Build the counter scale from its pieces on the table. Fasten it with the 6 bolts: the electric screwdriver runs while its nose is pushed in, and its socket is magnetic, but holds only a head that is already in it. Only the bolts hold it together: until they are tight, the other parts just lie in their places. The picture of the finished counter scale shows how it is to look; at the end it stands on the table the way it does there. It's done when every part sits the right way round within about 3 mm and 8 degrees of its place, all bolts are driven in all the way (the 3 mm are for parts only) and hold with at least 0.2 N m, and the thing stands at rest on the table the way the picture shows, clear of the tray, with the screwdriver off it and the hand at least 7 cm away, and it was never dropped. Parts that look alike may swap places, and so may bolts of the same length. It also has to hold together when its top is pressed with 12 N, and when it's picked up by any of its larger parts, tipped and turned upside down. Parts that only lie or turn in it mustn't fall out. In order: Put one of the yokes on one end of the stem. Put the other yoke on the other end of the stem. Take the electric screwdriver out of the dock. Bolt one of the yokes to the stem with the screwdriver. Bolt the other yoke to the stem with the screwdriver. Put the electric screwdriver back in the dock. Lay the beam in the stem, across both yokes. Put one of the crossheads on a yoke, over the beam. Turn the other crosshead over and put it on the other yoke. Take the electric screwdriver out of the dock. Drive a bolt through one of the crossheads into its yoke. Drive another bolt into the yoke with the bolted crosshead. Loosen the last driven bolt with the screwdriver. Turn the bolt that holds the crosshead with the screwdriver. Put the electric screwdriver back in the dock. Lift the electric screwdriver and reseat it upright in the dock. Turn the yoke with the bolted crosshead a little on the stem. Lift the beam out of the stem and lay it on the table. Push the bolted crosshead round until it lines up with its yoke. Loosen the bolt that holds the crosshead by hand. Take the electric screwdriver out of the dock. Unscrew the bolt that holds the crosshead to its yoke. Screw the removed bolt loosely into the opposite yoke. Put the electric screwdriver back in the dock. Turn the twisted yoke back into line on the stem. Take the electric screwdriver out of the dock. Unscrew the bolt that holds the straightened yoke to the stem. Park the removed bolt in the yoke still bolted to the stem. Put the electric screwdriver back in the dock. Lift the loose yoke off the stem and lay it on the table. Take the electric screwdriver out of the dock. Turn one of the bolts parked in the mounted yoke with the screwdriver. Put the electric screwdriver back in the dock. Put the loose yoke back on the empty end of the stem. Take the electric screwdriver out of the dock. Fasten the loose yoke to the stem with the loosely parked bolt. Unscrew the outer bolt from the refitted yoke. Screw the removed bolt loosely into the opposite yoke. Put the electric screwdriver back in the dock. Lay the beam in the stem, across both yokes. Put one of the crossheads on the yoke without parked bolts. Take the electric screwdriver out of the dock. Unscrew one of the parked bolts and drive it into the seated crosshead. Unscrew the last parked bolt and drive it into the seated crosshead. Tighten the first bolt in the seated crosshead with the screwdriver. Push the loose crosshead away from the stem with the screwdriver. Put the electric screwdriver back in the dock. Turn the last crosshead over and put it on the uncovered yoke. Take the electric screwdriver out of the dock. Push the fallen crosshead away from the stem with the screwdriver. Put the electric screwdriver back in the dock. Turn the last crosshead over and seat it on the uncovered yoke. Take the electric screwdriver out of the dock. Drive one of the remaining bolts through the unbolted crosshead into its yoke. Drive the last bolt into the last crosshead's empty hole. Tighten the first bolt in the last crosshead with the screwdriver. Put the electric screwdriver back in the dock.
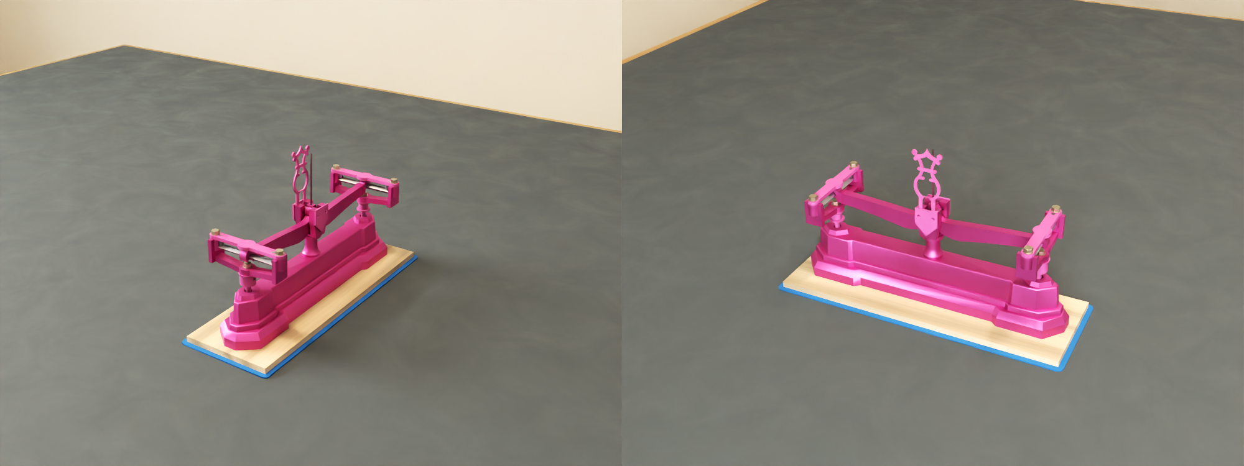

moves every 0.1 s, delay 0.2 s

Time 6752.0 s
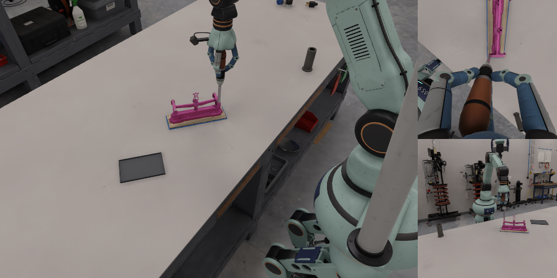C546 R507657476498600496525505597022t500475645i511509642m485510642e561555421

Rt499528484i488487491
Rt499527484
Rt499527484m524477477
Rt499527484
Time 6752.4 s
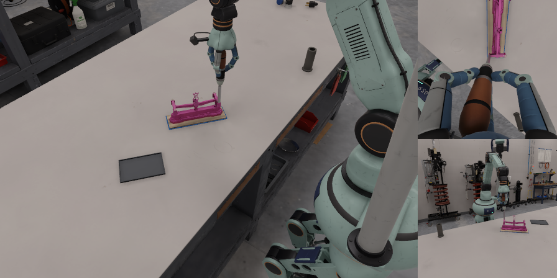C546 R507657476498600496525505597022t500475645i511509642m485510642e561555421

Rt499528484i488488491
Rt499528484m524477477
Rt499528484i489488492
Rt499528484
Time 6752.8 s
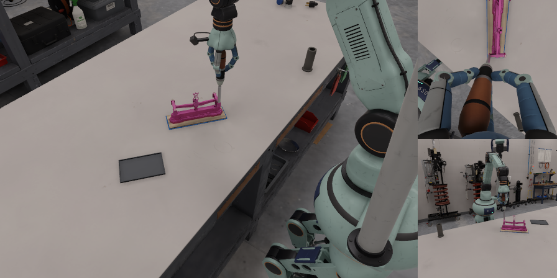C546 R507657476498600496525504597022t500475645i511509642m485510642e561555421

Rt499528484
Rt499528484m524476477
Rt499528484i490488492
Rt499528484
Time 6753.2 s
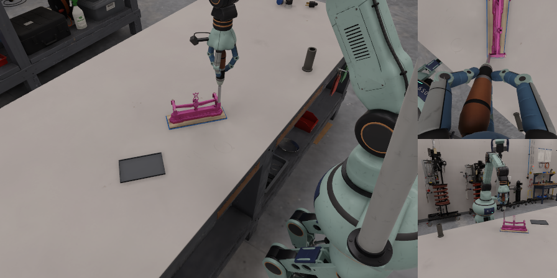C546 R507657476498600496525504597022t500475645i511509642m485510642e561555421

Rt499528484
Rt499528484
Rt499528484
Rt499528484i490488493
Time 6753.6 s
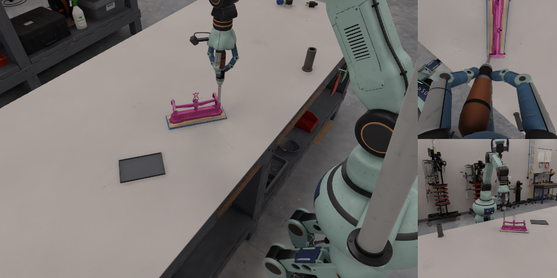C546 R507657476498600496525504597022t500475645i512509642m485509642e561555421

Rt499528484i491488493m523476477
Rt499528484
Rt499528484
Rt499528484
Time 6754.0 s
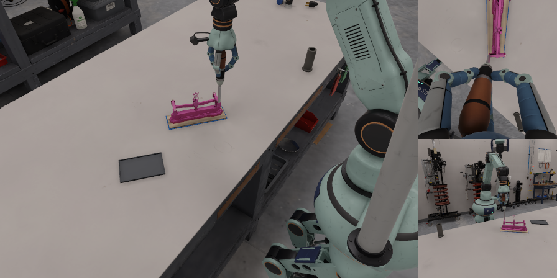C546 R507657476498600496525504597022t500475645i512508642m485509642e561555421

Rt499528484
Rt499528484i492488493m523475477
Rt499528484
Rt499528485
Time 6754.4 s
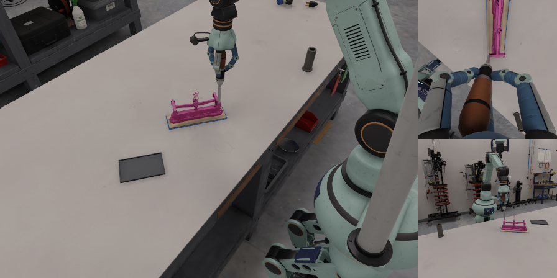C546 R507657476497600496525504597022t500475645i512508642m485509642e561555421

Rt499528485i492488494
Rt499528484
Rt499528484
Rt499528484i492489494
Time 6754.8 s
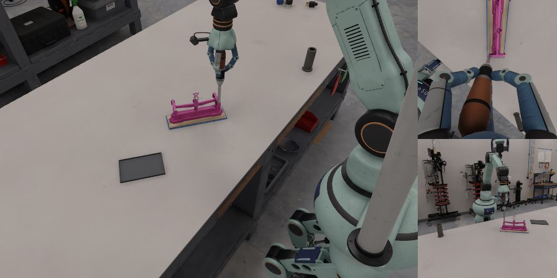C546 R507657476498600496525504597022t500475645i512508642m486509642e561555421

Rt499528484
Rt499528484i493489494
Rt499528484
Rt499528484m522474477
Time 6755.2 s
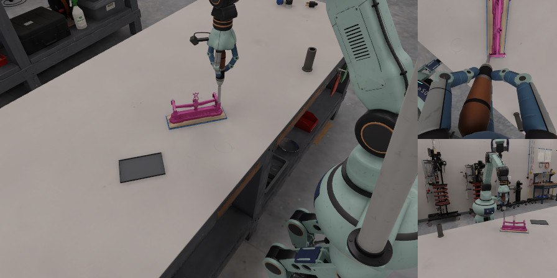C546 R507657476497600496525504597022t500475645i512508642m486509642e561555421

Rt499528484
Rt499528484i493489495
Rt499528484
Rt499528484i494489495
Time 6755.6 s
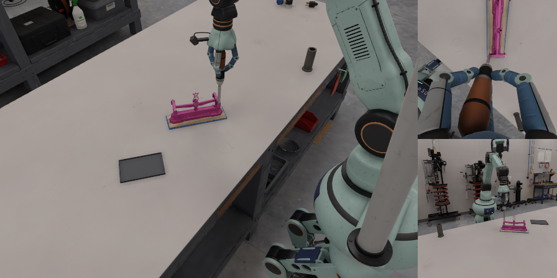C546 R507657476497600496525504597022t500475645i513508642m486509642e561555421

Rt499529484
Rt499529484
Rt499528484
Rt499528484
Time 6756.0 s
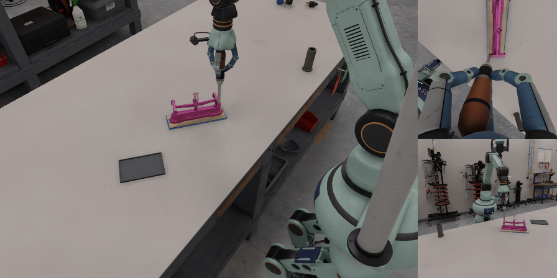C546 R507657476497600496525504597022t500475645i513508642m486509642e561555421

Rt499529484
Rt499529483
Rt499529483
Rt499528484
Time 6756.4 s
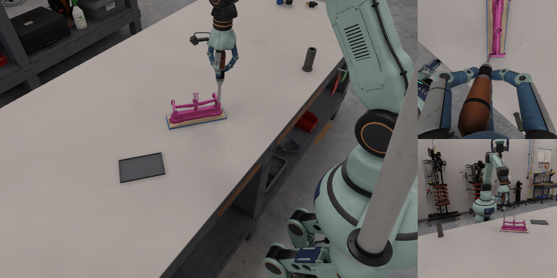C546 R507657476497600496525504597022t500474645i513508642m486509642e561555421

Rt499528484
Rt499529483i494489495
Rt499529483
Rt499529483
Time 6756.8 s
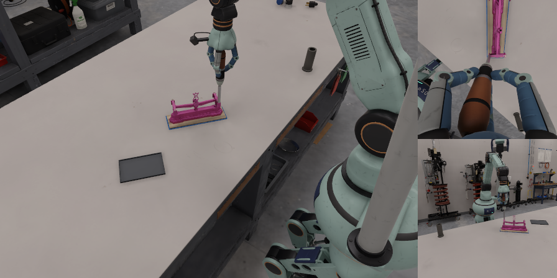C546 R507657476497600496525504597022t500474645i513508642m486509642e561555421

Rt499529483
Rt499529483
Rt499529483i495489495
Rt499529484m521474478
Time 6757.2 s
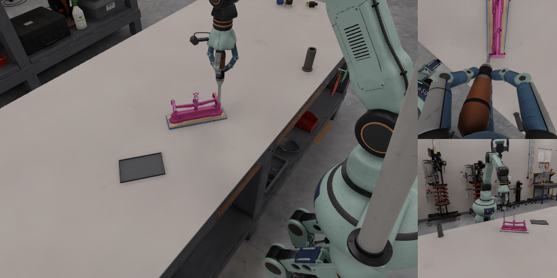C546 R507657476497600496525504597022t500474645i513508642m486509642e561555421

Rt499529484
Rt499529484
Rt499529484
Rt499529484
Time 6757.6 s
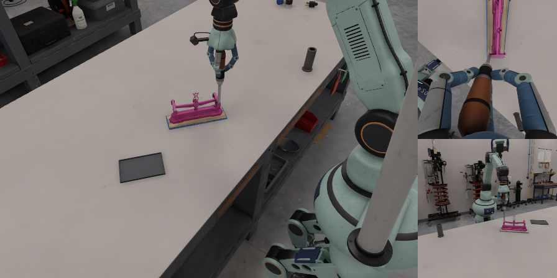C546 R507657476497600496525504597022t500474645i513507642m486509642e561555421

Rt499529484
Rt499529483
Rt499529483
Rt499529483
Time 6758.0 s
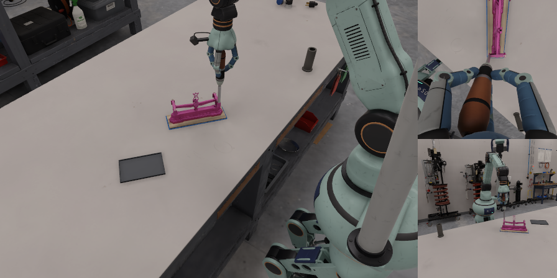C546 R507657476498600496525504597022t500474645i513507642m486509642e561555421

Rt499529483
Rt499529483
Rt499529483
Rt499529483
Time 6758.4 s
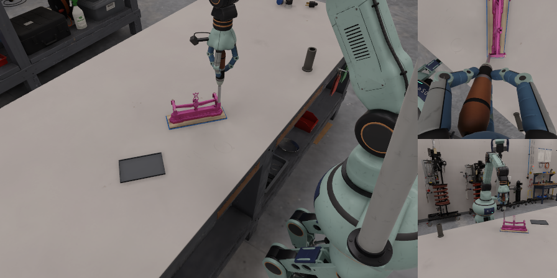C546 R507657476498600496525504597022t500474645i513507642m486509642e561555421

Rt499529483
Rt499529483i495489496
Rt499529483
Rt499529483m521475478
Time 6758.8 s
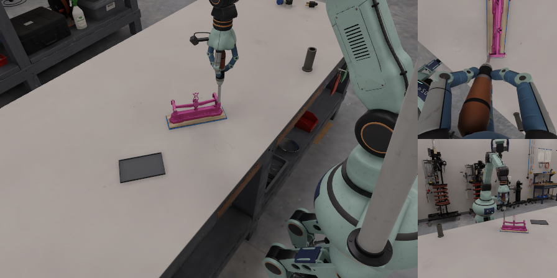C546 R507657476498600496525504597022t500474645i513507642m486509642e561555421

Rt499529483
Rt499529483
Rt499529483
Rt499529483
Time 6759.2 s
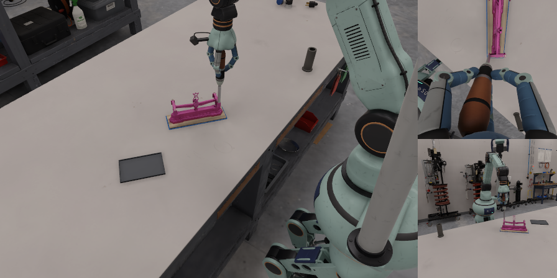C546 R507657476497600496525504597022t500474645i513507642m486509642e561555421

Rt499529483
Rt499529483
Rt499529483
Rt499529483
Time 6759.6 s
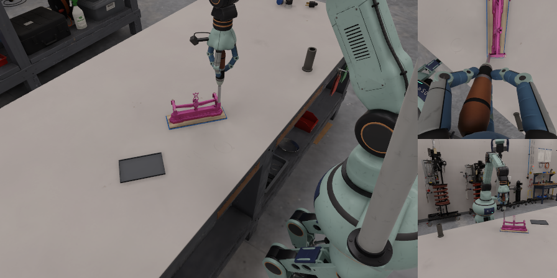C546 R507657476497600496525504597022t500474645i513507642m486509642e561555421

Rt499529483
Rt499529483m521475479
Rt499529483
Rt499529483
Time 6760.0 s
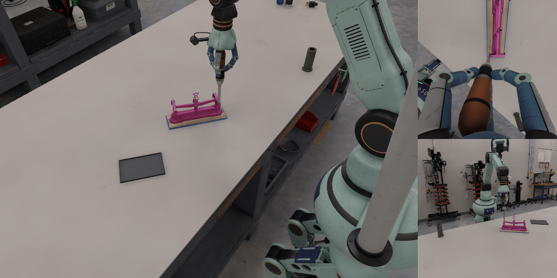C546 R507657476497600496525504597022t500474645i513507642m486509642e561555421

Rt499529482
Rt499529482i495489495
Rt499530482
Rt499530483
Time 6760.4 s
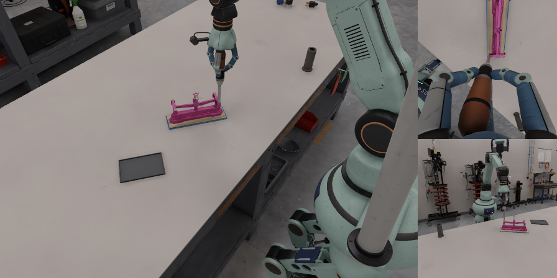C546 R507657476498600496525504597022t500474645i514507643m486509642e561555421

Rt499529483
Rt499529483
Rt499530483m520475479
Rt499530483
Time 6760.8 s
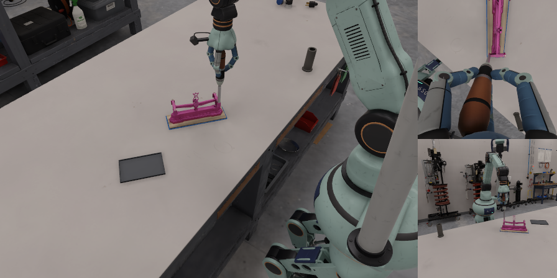C546 R507657476498600496525504597022t500474645i514507642m486509642e561555421

Rt499529483
Rt499529483
Rt499529483
Rt499530483
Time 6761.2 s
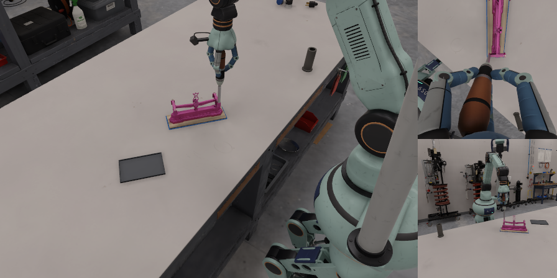C546 R507657476498600496525504597022t500474645i514507642m486509642e561555421

Rt499530483
Rt499529483
Rt499529483
Rt499530483
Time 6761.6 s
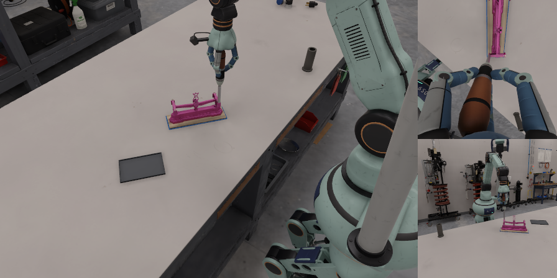C546 R507657476498600496525504597022t500474645i514507642m486509642e561555421

Rt499530483
Rt499529483
Rt499529483
Rt499530483
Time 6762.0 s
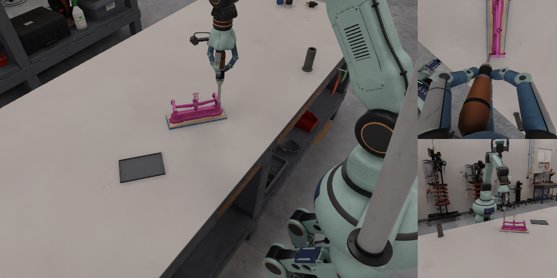C546 R507657476498600496525504597022t500474645i514507642m486509642e561555421

Rt499530483
Rt499529483
Rt499529483
Rt499530483
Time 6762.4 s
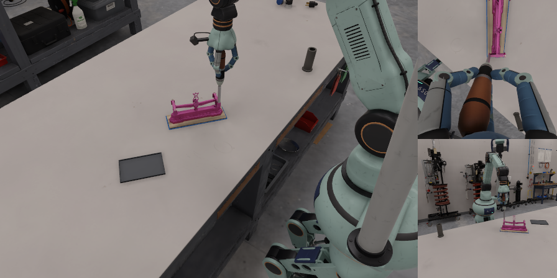C546 R507657476498600496525504597022t500474645i514507642m486509642e561555421

Rt499530482
Rt499529483
Rt499529483
Rt499530483
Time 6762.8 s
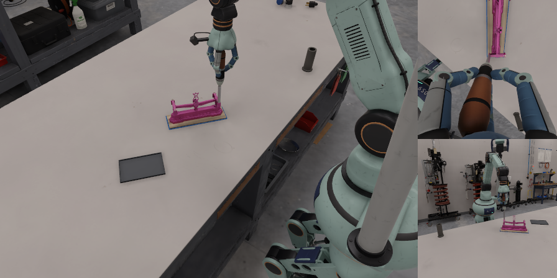C546 R507657476498600496525504597022t500474645i514507642m486509642e561555421

Rt499530482
Rt499530483
Rt499529483
R500498499t499529483
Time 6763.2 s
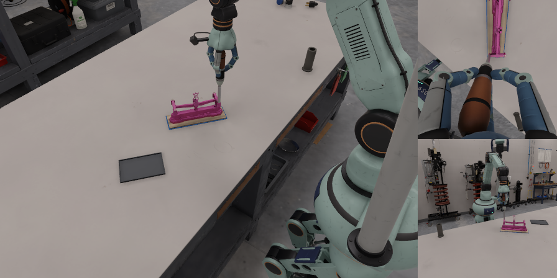C546 R507657476498600496525504597022t500474645i514507642m486509642e561555421

R499497499t499530482
R500494500t499530482
R501492500t499530482
R501490500t499529483
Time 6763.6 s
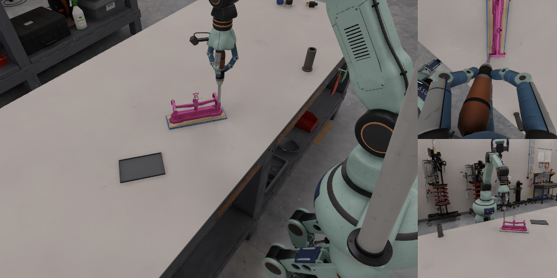C546 R506657476498600496525504597022t500474645i514507642m487509642e562555421

R500488500t499528483
R500484500t499528483
R500480500t499529483
R500479500t499529483
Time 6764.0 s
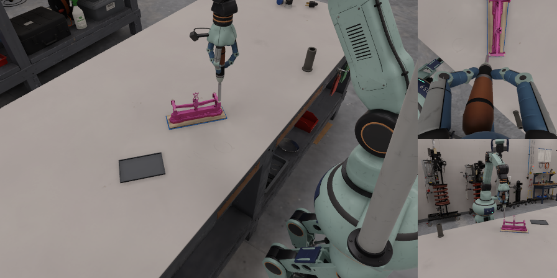C546 R507652476498600496525505597022t500474644i514507643m487509642e563554419

R500481500t499529483
R500486500t499529483
R500490500t499529483
R500494500t499529483
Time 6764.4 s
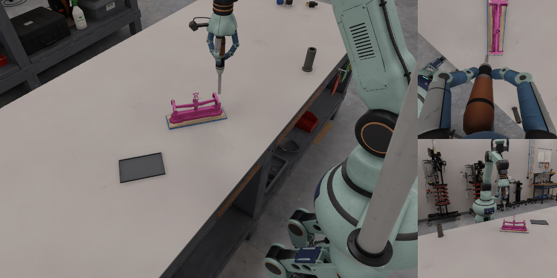C546 R507643476497600496525505597022t500474644i515507643m487509642e564552418

Rt499529484i493490495
Rt499529484
Rt499529483
Rt499529483
Rt499529483
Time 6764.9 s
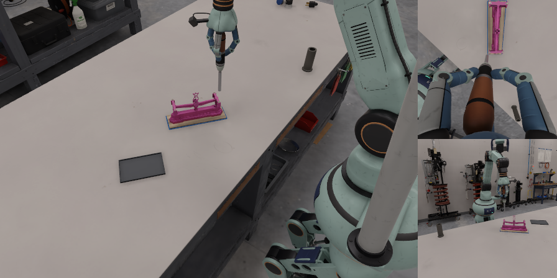C546 R507642476498600496525505597022t500474644i515507643m487509642e565552417

Rt499529483
Rt499529483
Rt499529483
Rt499529483
Rt499529483
Rt499529483
Rt499529483
Rt499529483i492490494
Rt499529483
Rt499529483
Rt499529483
Rt499529484m519475480
Rt499529483
Rt499529483
Rt499529483
Rt499529483
Rt499529483
Rt499529483
Rt499529484
Rt499529484
Rt499529484
Rt499529483
Rt499529483
Rt499529484
Rt499529484i491490494
Rt499529484
Rt499529483
Rt499529483
Rt499529484
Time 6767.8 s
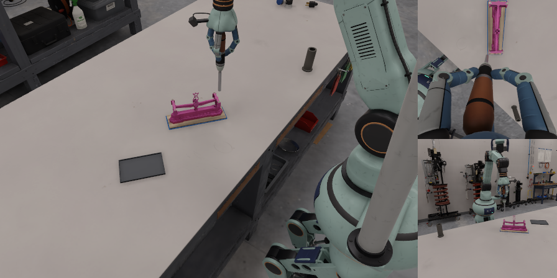C546 R507642476498600496525505597022t500474644i514507643m487509642e565552417

Rt499529484
Rt499529484
Rt499529484
Rt499529484
Rt499529484
Rt499529484
Rt499529484
Rt499529484
Rt499529484m519474480
Rt499529484
Rt499529484
Rt499529484
Rt499529484
Rt499529484
Rt499529484
Rt499529483i491490493
Rt499529483
Rt499529484
Rt499529484
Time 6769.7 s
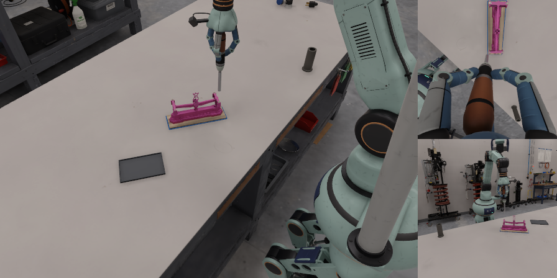C546 R507642476498600496525505597022t500474644i514507642m487509642e565552417

Rt499529484
Rt499529484
Rt499529484
Rt499529484
Rt499529484
Rt499529484
Rt499529484
Rt499529484
Rt499529484
Rt499529484
Rt499529484
Rt499529484
Rt499529484
Rt499529484
R502498501t499529484
R506495504500502500500t499529484
R512492509499505500500t499529484
R520490515499508500500t499529484
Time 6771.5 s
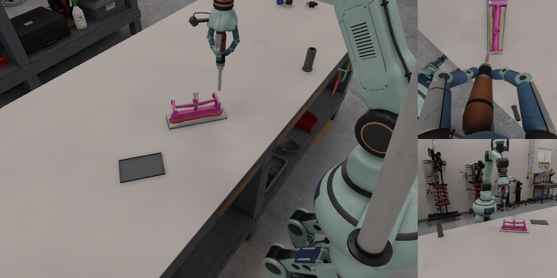C546 R508641476498600496526505596022t500474644i514507642m487509642e565552418

R528488521499510500500t499529484
R533485524499512499500t499529484
R537485526500513499500t499529484
R539487527500513499500t499529484
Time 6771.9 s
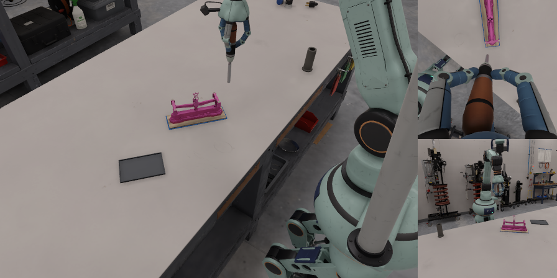C546 R517637484497600495538506592022t500474644i514507642m487509642e568551419

R539489527500512499500t499529484
R540492526501512499500t499529484
R541493526501512499500t499529484
R540493526501512499500t499529484
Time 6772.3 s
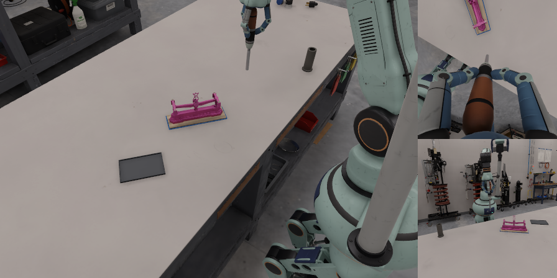C546 R536631497497600496557505582022t500474644i514507642m487509642e575550423

R540494526501512499500t499529484
R541495526501511500500t499529483i490490493
R541495525501511500500t499529484
R541495525501511499500t499529484
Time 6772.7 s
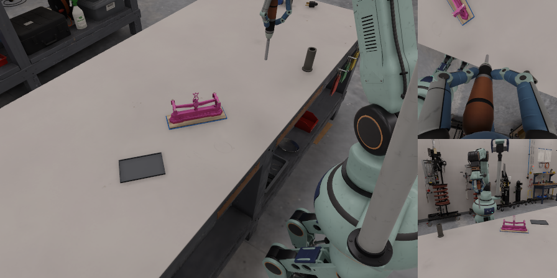C546 R554629509496600497571505570022t500474644i514507642m487509642e581552428

R541495525502511499500t499529483
R541496525502511500500t499529483
R541498526501511500500t499529484
R541500527501510500500t499529484
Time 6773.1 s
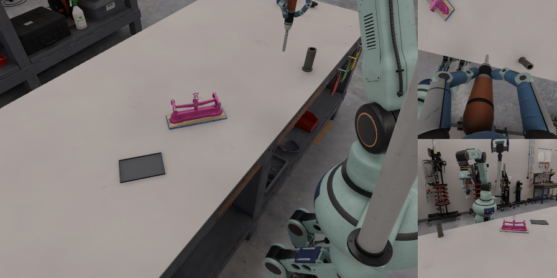C546 R570627519496600499581503559022t500475644i514507642m486508642e585554433

R538501526501510500500t499529484
R533502522500509500500t499529483
R525503518500507501500t499529483
R517503513499505501500t499529484
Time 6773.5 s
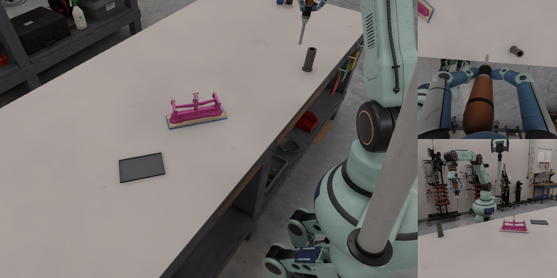C546 R589628532496600500590504544022t500475644i514507642m486508642e593561444

R510502507499503500500t499529484
Rt499529484
Rt499529483
Rt499529483
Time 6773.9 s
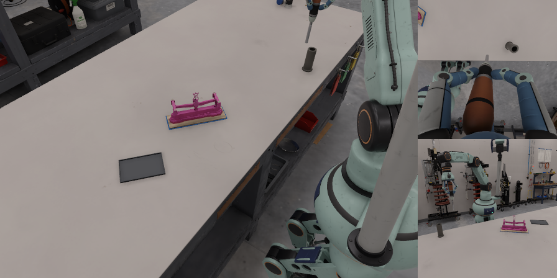C546 R594629536495600499592505540022t500475644i514507642m486508642e596565449

R500499500t499529484
Rt499529484
Rt499529484
Rt499529484
Rt499529484
Rt499529484 B500498500
Rt499529484 B500493500
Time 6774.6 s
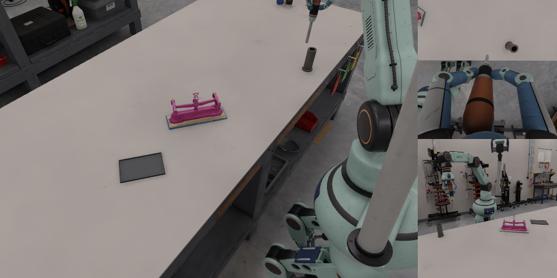C546 R594629536495600499592505540022t500475644i514507642m486508642e596565449

Rt499529484 B500487500
Rt499529484 B501480501
Rt499529484 B501474501
Rt499529484 B501470501
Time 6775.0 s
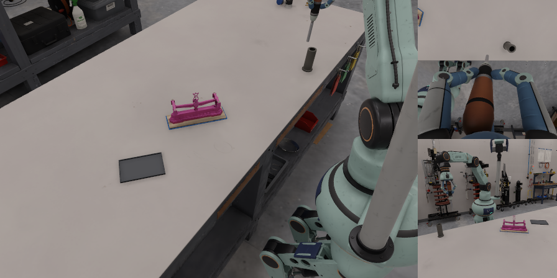C546 R596629538495600500592505540022t500475644i514507642m486508642e597565451

Rt499529484 B501468501
Rt499529484 B501467501
Rt499529484 B500468501
Rt499529484 B500471501
